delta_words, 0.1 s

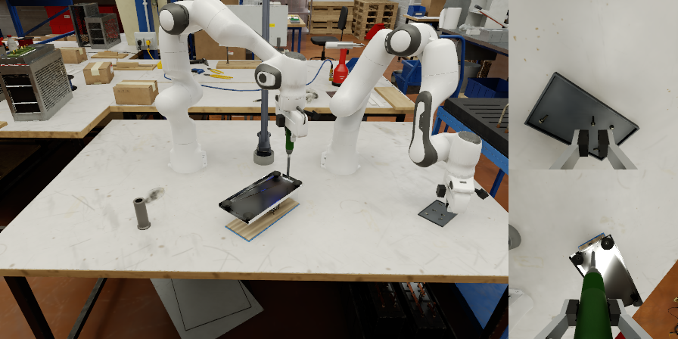R 131 519 1126, 0 100 0, 32 0 -95, 30. L 723 757 1022, 4 100 -2, -25 -1 -97, 10. Camera 805, 0 51 86, 100 0 0

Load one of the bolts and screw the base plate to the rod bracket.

R down 4 close 10 L right 0
